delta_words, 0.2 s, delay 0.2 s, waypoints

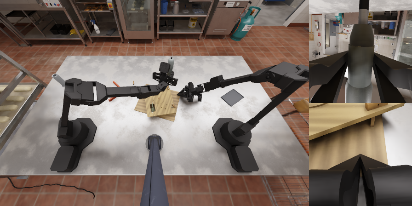R 179 633 437, -73 67 17, 23 1 97, 0. L 99 466 504, 43 17 89, -90 4 43, 29. Head 0 60. Camera 1412, 0 87 50, 100 0 0

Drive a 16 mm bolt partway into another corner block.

R right 0 tipaway 0 L right 0 tipaway 0 close 10 E499500
